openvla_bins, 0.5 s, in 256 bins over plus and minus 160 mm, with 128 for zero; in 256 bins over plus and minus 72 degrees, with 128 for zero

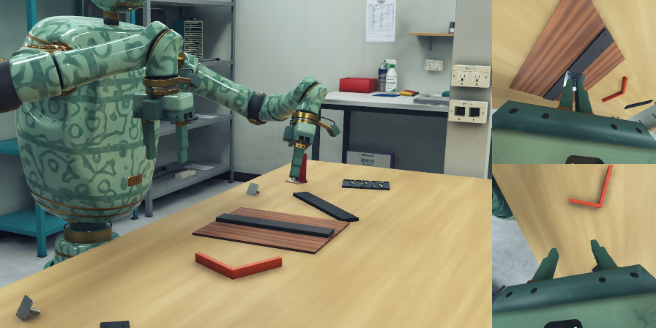R -154 -18 1348, 3 96 27, 88 10 -47, 62. L 123 23 1755, -20 97 -14, 9 -13 -99, 7. Base. Camera 502, 2 -98 -20

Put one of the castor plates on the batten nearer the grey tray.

123 126 121 123 127 130 144 176 141 198 157 105 114 1 128 128 128
